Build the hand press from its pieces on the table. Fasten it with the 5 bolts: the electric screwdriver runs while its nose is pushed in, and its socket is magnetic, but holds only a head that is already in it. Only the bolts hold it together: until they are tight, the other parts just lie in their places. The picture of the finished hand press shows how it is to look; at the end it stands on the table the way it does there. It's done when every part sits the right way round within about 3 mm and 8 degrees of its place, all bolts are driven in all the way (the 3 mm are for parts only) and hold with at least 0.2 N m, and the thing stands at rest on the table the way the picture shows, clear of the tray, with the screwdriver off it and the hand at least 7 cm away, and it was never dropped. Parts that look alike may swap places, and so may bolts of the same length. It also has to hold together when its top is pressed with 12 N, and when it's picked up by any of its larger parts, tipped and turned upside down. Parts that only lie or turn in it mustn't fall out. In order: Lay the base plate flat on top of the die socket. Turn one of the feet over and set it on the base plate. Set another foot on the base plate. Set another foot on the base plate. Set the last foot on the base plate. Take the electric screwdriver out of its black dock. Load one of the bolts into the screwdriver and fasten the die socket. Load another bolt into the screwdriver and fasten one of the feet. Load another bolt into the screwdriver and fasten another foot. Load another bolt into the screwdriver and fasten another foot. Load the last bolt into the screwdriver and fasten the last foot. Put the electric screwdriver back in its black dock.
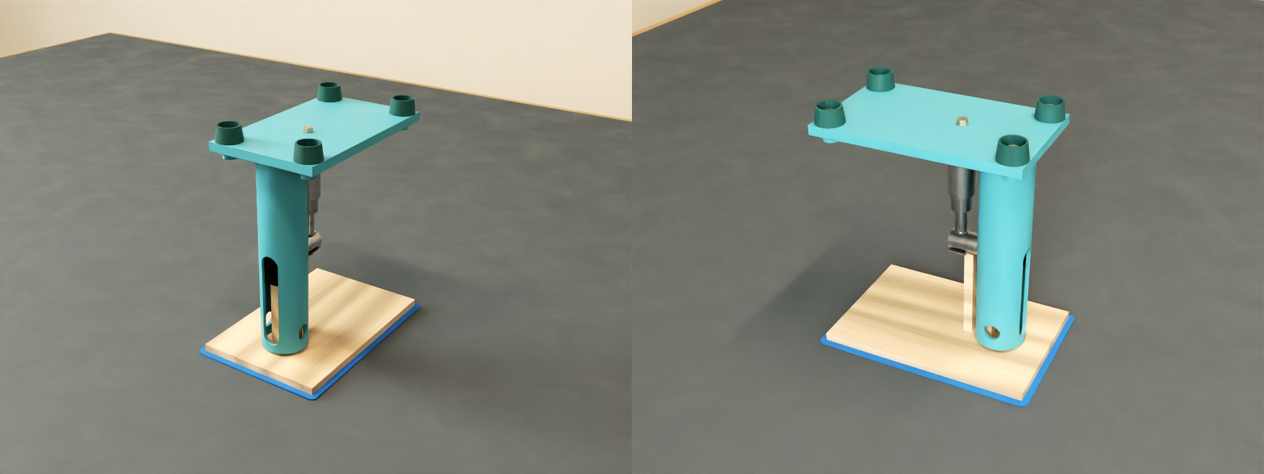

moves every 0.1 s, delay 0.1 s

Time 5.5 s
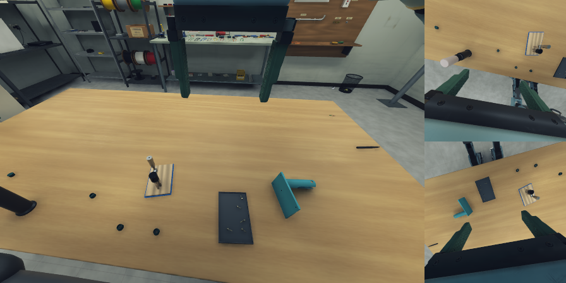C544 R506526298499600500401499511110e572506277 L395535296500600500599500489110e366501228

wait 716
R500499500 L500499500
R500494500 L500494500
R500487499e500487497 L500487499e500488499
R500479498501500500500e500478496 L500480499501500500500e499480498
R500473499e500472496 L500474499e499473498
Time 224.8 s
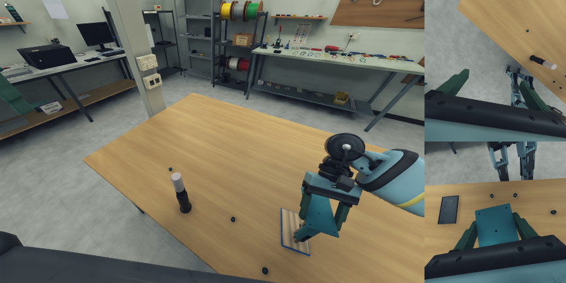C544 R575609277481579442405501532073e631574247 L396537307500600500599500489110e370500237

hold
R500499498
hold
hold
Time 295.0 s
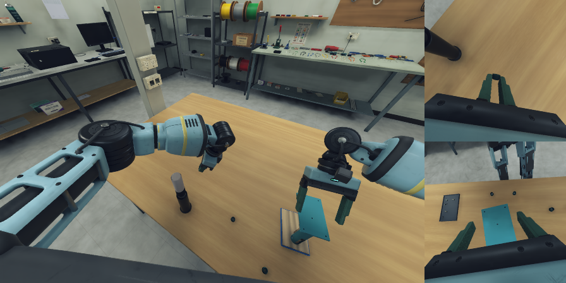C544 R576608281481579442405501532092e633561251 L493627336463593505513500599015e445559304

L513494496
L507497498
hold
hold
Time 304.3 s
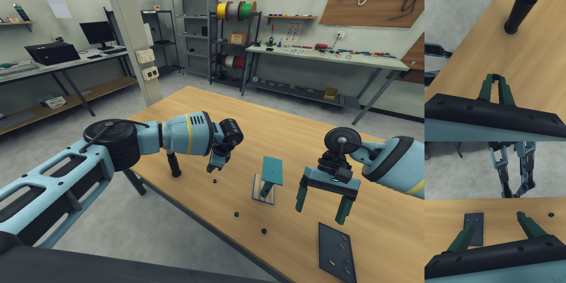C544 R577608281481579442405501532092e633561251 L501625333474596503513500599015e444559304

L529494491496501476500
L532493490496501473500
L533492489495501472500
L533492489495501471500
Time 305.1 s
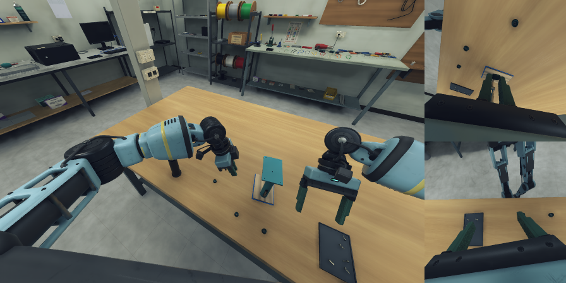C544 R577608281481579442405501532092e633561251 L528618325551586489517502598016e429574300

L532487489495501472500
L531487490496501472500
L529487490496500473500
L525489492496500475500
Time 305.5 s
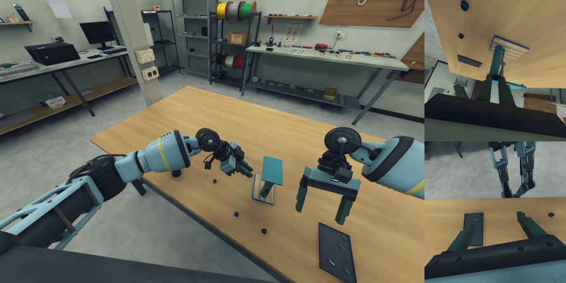C544 R577608281481579442405501532092e633561251 L542613320581557483520501598016e429588293

L521491493496501478500
L516494494497501483500
L511496495498500488500
L506499498499500494500
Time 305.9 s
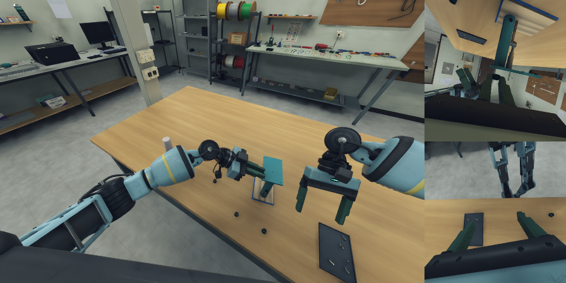C544 R577608281481579442405501532092e633561251 L550609317593530480521500598015e434598287

L503501499500500497500
L501500500
hold
hold
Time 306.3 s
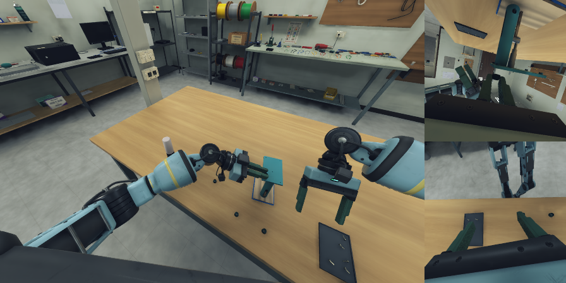C544 R577608281481579442405501532092e633561251 L551609317595525480521500598015e435599286

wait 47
L500501499
L500503499
L500506499
L500507499
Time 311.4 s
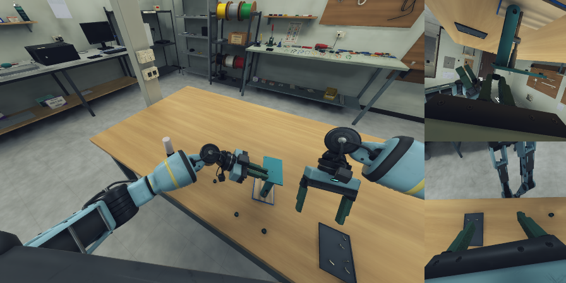C544 R577608281481579442405501532092e633561251 L551610316595526480521499598015e435600285

L500506499
L500504500
L500502500
L500502500
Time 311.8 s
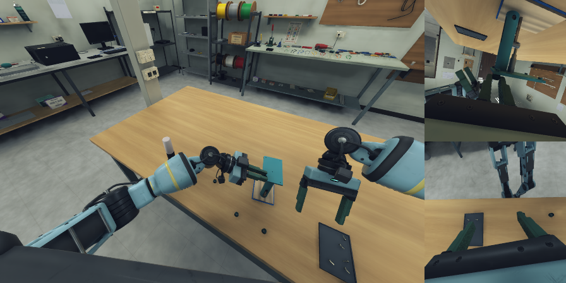C544 R577608281481579442405501532092e633561251 L551612316595526480521500598015e435601284

hold
L500501500
hold
hold
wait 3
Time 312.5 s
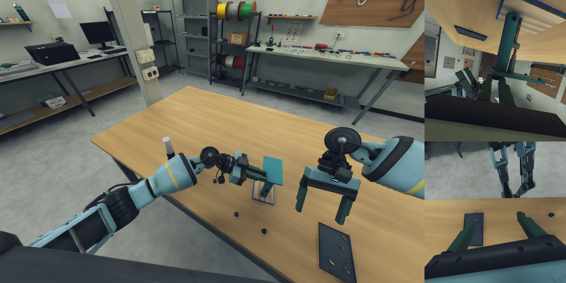C544 R577608281481579442405501532092e633561251 L551613316595525480521500598015e435601284

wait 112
L500501500500500500514
L500501500500500500511
hold
hold
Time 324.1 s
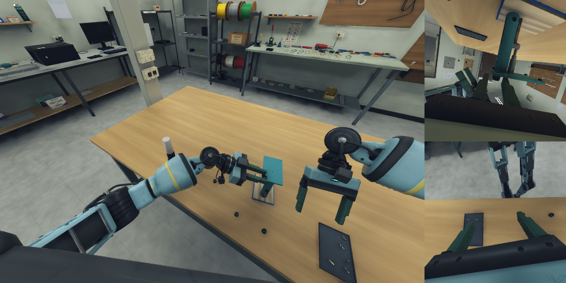C544 R577608281481579442405501532092e633561251 L551613316595525480521500598026e435601284

R500500500500500500478
R497503500502499500500 L501497500
R493508500505497500463 L501494500
R487514500509495499500 L500489500
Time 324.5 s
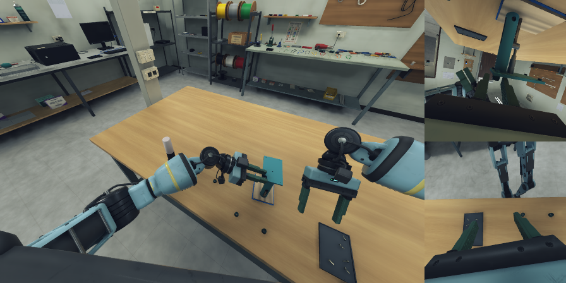C544 R576609281481580443405500531063e633561251 L551612316595525480521500598026e435601285

R482521501513493498470 L499486501
R476528503518490498500 L499487501
R471534504521488498500 L500491500
R469536504523487498500 L500495500
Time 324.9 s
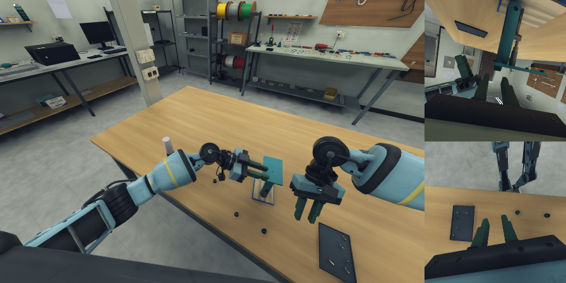C544 R567619282490591460402497519026e630565254 L551607316595525480521500598026e434599286

R469535504523487498500
R472529503521488498500
R476523503517491498500
R483516502512494499500
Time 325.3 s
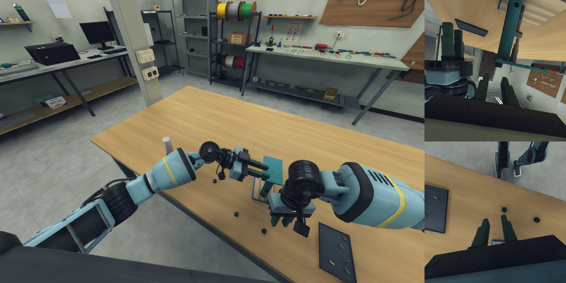C544 R554633283498599490400498499026e625573258 L551606316595525480521500598026e434598286

R489510501507496500500
R494504501504498500500
hold
hold
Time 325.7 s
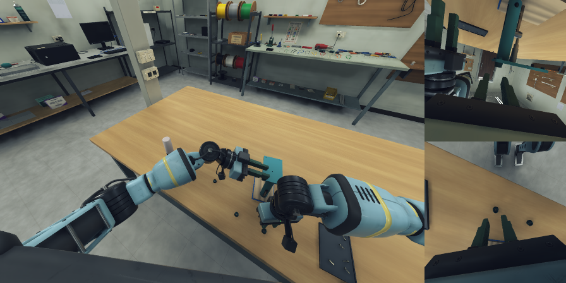C544 R550637284499600500400499494026e623575259 L551606316595525480521500598026e434598286

hold
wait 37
R500501499
R500505499
R499510498
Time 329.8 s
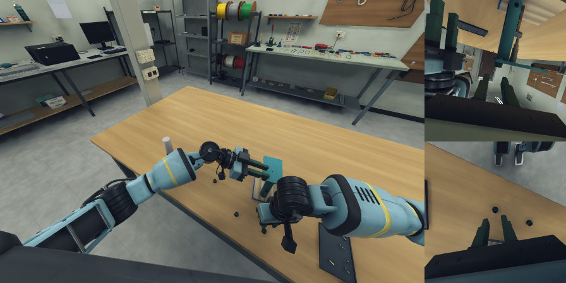C544 R550637284499600500400499494026e623575258 L551606316595525480521500598026e434598286

R499518497
R499523497e497507499
R499522498
R499518500
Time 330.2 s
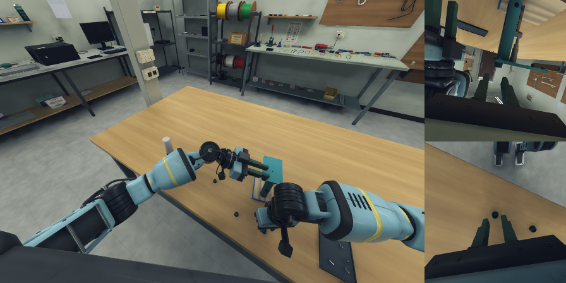C544 R549645283499600500400499494026e621578258 L551606316595525480521500598026e434598286

R499512500
R500506500
hold
hold
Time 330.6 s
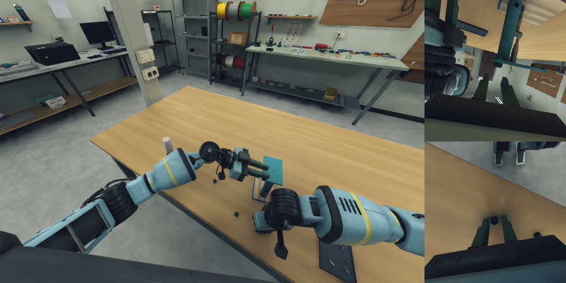C544 R549650282499600500400499494026e621580257 L551606316595525480521500598026e434598286

R500500500500500500474
hold
hold
hold
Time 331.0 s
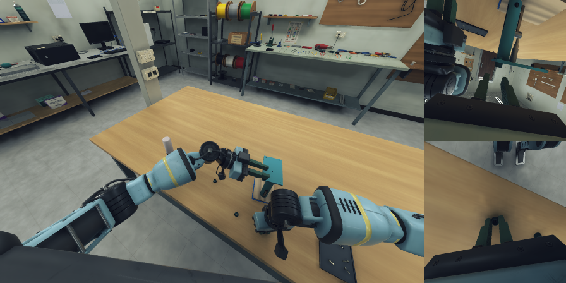C544 R549650282499600500400499494015e621580257 L551606316595525480521500598026e434598286

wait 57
R500499500
R501496501
R502492502
R504486503500501500500
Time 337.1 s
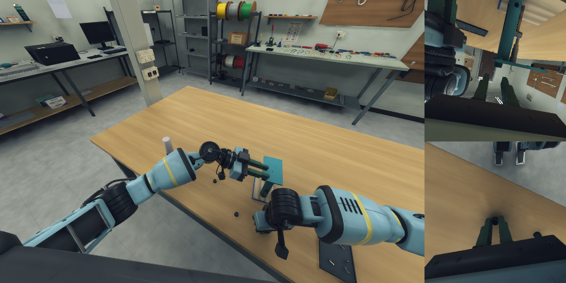C544 R549648283499600500400499494015e621579257 L551606316595525480521500598026e434598286

R508480506500503500500
R512474510500504500500
R515468512500504500500
R519461514500506500500
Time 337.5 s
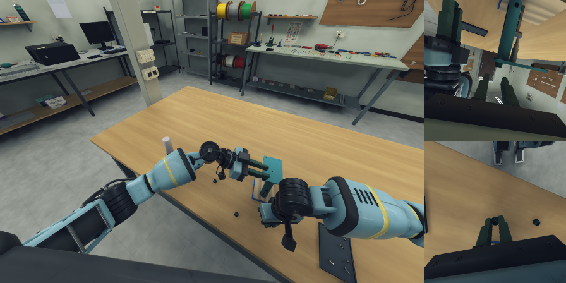C544 R554637287499600500400499499015e625573256 L551606316595525480521500598026e434598286

R521458516500507500500
R522459519499507499500
R522462522499507499500
R521467527500507500500
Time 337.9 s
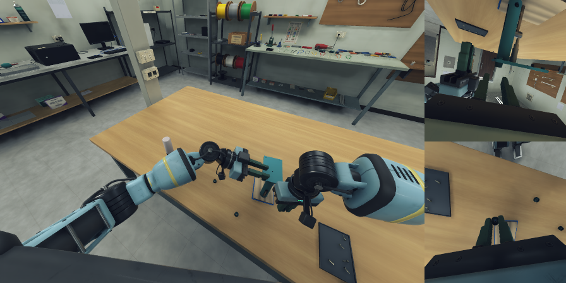C544 R564619295500600499400500510015e630563255 L551606316595525480521500598026e434599286

R518473531500507500500
R514481536500507500500
R509488541500507500500
R503494545501508500500
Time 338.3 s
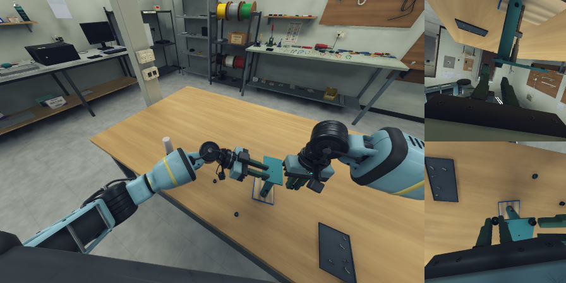C544 R570610310499600499402499520015e628559259 L551606316595525480521500598026e434599286

R495498547501508499500e477496527
R488500547501507499500
R483500544501506500500
R481502538501506500500
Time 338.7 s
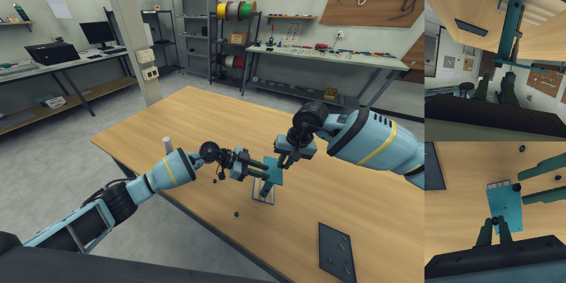C544 R566609330499600499405499531015e616558271 L551606316595525480521500598026e434598286

R481502531501505500500
R484503522501504499500
R488502515501503499500
R493502509
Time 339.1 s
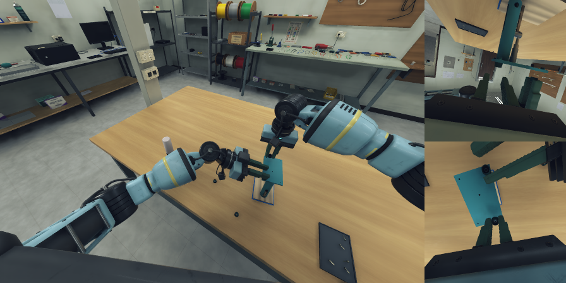C544 R559610340500600500407500537015e606558278 L551606316595525480521500598026e434598286

R497502504500501500500
R499502501
R499501500
hold
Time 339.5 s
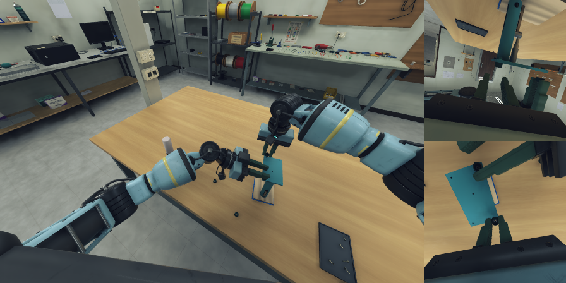C544 R558611342500600500407500538015e604558279 L551606316595525480521500598026e434598286

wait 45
R501502500
R501505500
R501507500
R501508500
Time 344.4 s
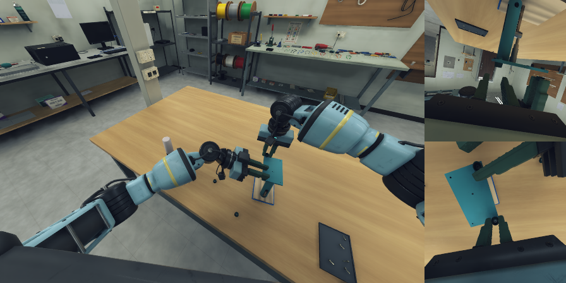C544 R558612341500600500407500538015e604559279 L551606316595525480521500598026e434598286

R500506500
R500503500
R500502500
hold
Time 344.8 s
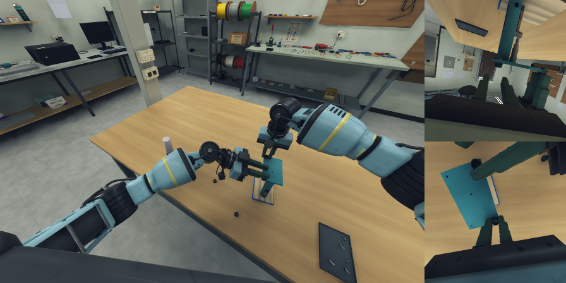C544 R559614342500600500407500538015e604560279 L551606316595525480521500598026e434598286

R500501500
hold
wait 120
R500501500500500500514
R500501500500500500511
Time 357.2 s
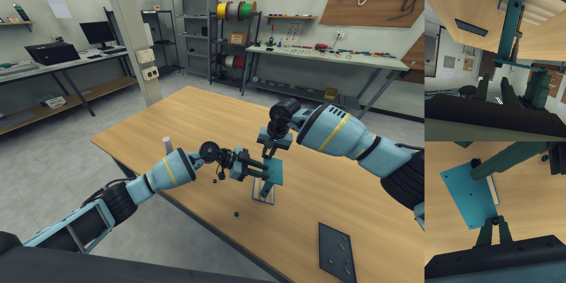C544 R559614342500600500407500538015e604560279 L551606316595525480521500598026e434598286

hold
hold
L500499501500501501500
R500497500 L497499503501501502500
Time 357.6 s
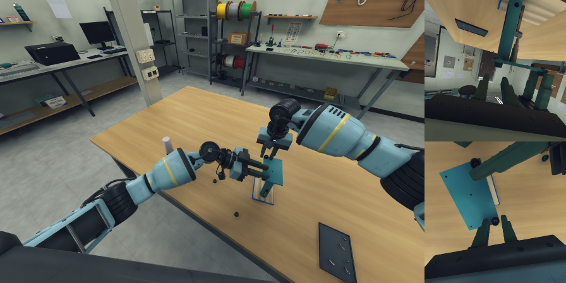C544 R559615341500600500407500538026e604560279 L551606317594526480521500598026e434598287

R500494499 L493498505503502504500
R498492497500499500500 L488498509505504507500
R494490494500498500500 L483496514508505511500
R489489487500497501500 L478496519510507514500
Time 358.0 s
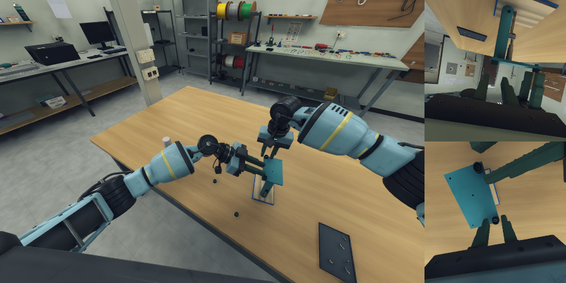C544 R557611340500600500407500536026e605559279 L546605320590537478526494596026e432592291

R484489480500496501500 L473495524512509517500
R479492472500494500500 L468493525514510520500
R475496466500492500500 L464491524516511521500
R473501461500491500500 L460490520516511521500
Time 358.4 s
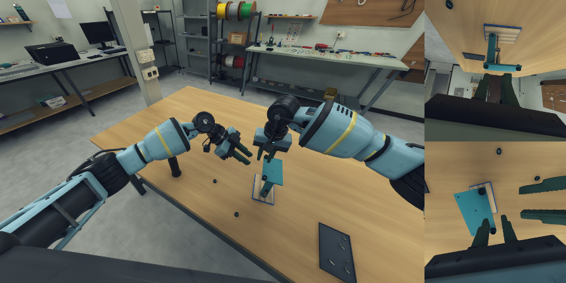C544 R549608329499600500404499528026e607558277 L533602331572565476543485589026e431576299

R472505460499491500500 L457489514515511522500
R473511463499490500500 L455488509515511522500
R475517466500490500500 L454487505516511522500
R478525470500491500500 L454487499516511521500
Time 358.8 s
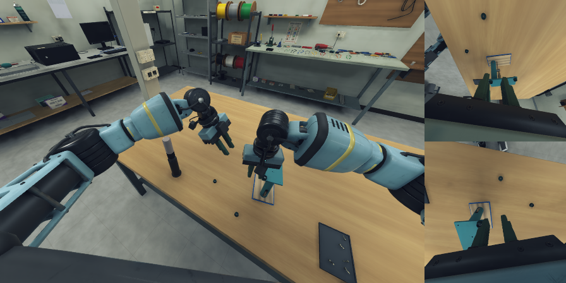C544 R537612312499600500401499514026e606562277 L513596336544589485562482576026e425561303

R481533474499491500500 L454486493516511521500
R483538478499491501500 L456487489515511522500
R486539482500491501500 L458488486515511522500
R489534485500493500500 L462489483514510520500
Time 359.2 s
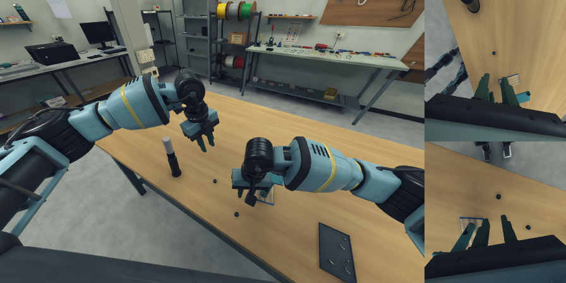C544 R530628302499600500400499500026e603571277 L494590332512599504578488561026e416549302

R491526488500494500500 L467490482513509518500
R493518492500496500500 L474491484510508515500
R496511495500498500500 L480493487508506512500e493481497
R498505497 L486495490505504508500
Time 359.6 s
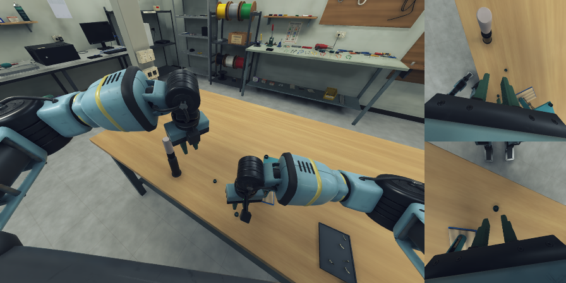C544 R526637298499600499400499494026e601576276 L482586325491598520586497550026e411542301

L491497493503502505500e496486498
hold
hold
L501499500500501500500
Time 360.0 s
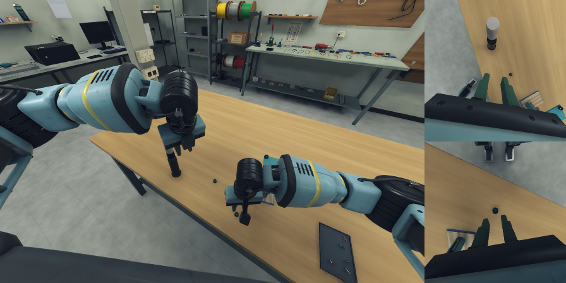C544 R526636298499600499400499494026e601576276 L479585323487596523587500549026e410538300

hold
L500500500500500500500
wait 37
R500501500
R500505500
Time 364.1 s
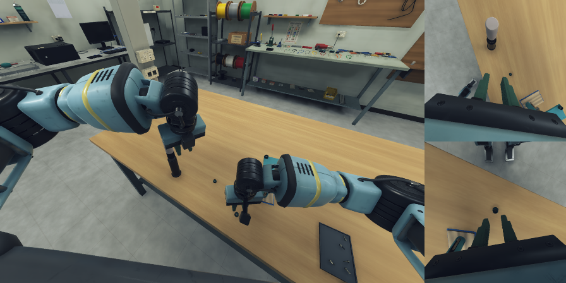C544 R526636298499600499400499494026e601576276 L479585323487596523588500548026e410538300

R499510498
R499517497
R498522498
R499522499
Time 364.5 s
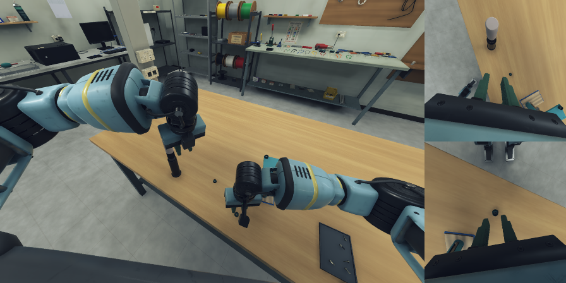C544 R526642297499600499400499494026e600579275 L479585323487596523588500548026e410538300

R499519499
R500513500
R500507500
hold
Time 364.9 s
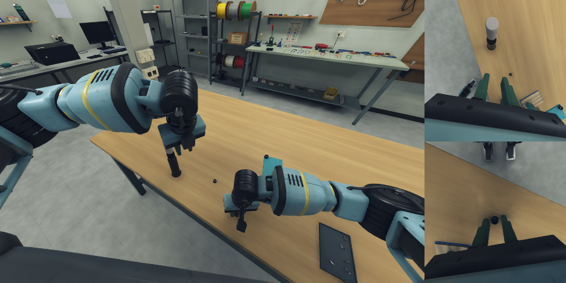C544 R526649297499600499400499494026e599582274 L479585323487596523588500548026e410538300

hold
R500500500500500500474
hold
hold
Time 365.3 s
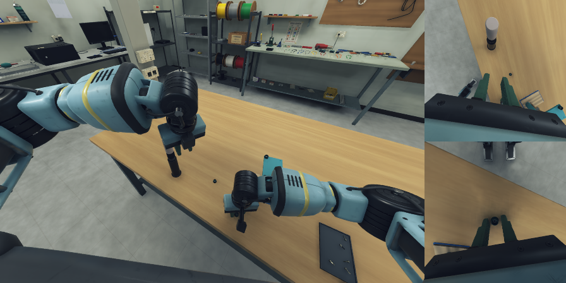C544 R526650297499600499400499494016e599582274 L479585323487596523588500548026e410538300

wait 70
R500499500
R501497500
R501492501
R503484503500502500500
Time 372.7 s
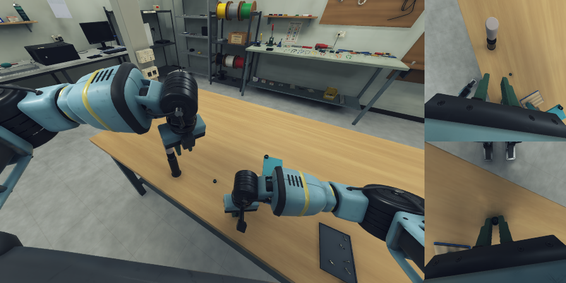C544 R526649297499600499400499494015e599581274 L479585323487596523588500548026e410538300

R506476505500504500500
R510468508500506500500
R512461510500507500500
R514456513500509500500
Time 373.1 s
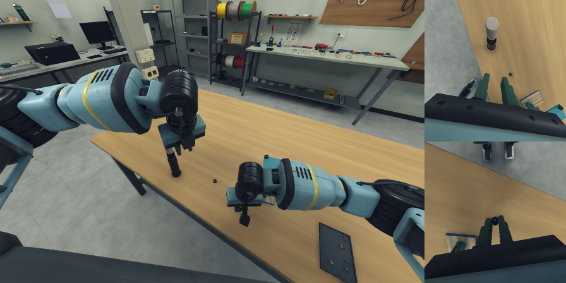C544 R529637300499600500400499501015e603574275 L479585323487596523588500548026e410538300

R515454514500511500500
R517455516499511500500
R519457517499511500500
R522464519500511500500
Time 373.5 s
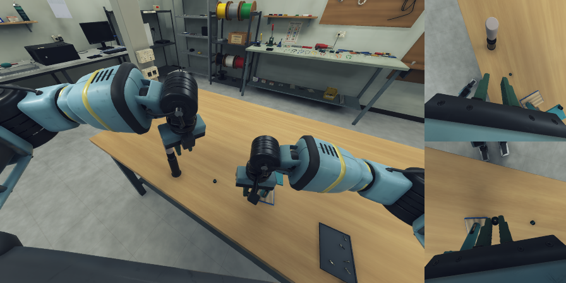C544 R536617306499600500401499517015e608565275 L479585323487596523588500548026e410538300

R526472522500510500500
R531482526500510500500
R534490530500511500500
R536497533500511499500
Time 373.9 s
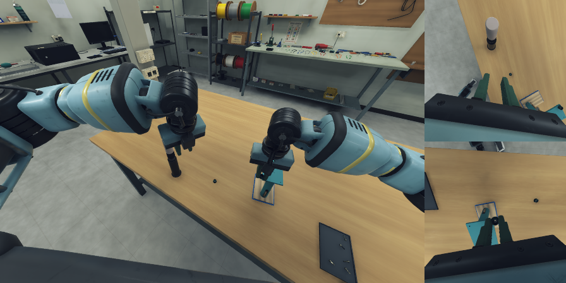C544 R548606316498600500405499532015e613559273 L479585323487596523588500548026e410538300

R537502534500511499500
R536506532501510500500
R533509529501509500500
R526509523501507500500
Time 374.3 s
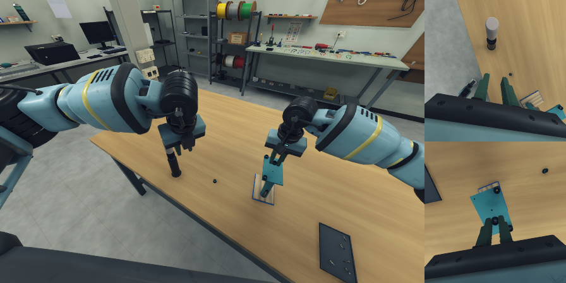C544 R564607331498600500412499547015e615559272 L479585323487596523588500548026e410538300

R519508516500505499500
R511506509500503499500
R505504504501502500500
R502502501
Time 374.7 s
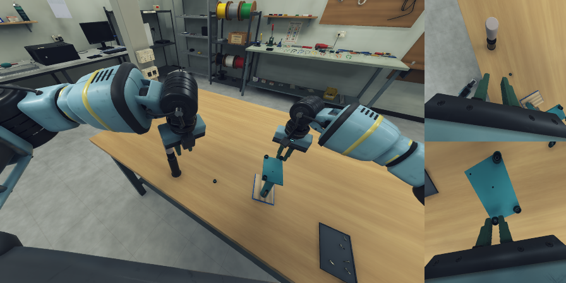C544 R571611337499600500415499553015e614559272 L479585323487596523588500548026e410538300

R501500500500500500500
R500500500
hold
hold
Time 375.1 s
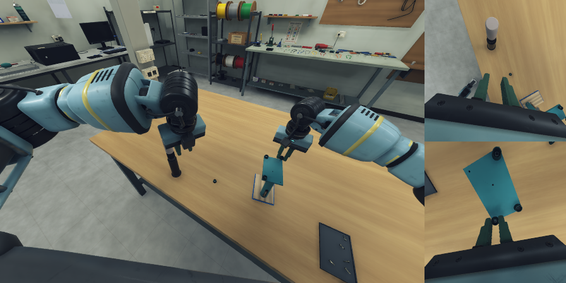C544 R572611337499600500415499553015e615559272 L479585323487596523588500548026e410538300

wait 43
R500502500
R501504500
R501506500
R501507500
